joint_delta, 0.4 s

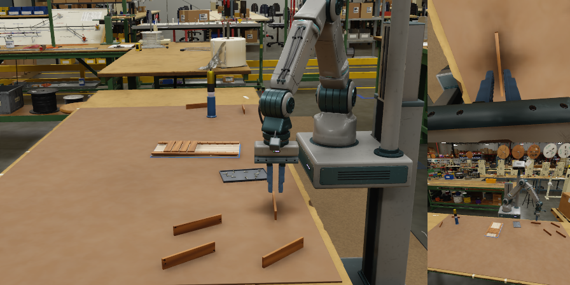R joints -64 32 -7 106 5 42 -31, 316 425 65, 0 0 -100, 100 -8 0, 15. Torso joints 431. Base. Camera 481 1630 547, 0 -96 -28, -100 1 -2

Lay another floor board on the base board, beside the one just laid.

R504506502503501490498500
